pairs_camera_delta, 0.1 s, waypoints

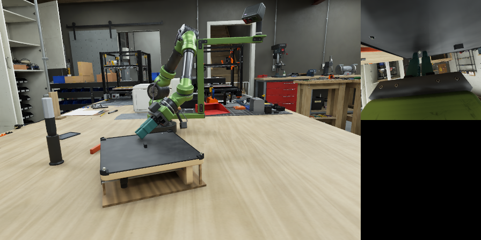R -137 46 772, -70 68 -19, 41 17 -90, 11. Camera 301, -3 -98 -20

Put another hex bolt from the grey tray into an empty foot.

position x=+0 y=+2 z=+1 rotation rx=+0.5 ry=+0.0 rz=-0.4
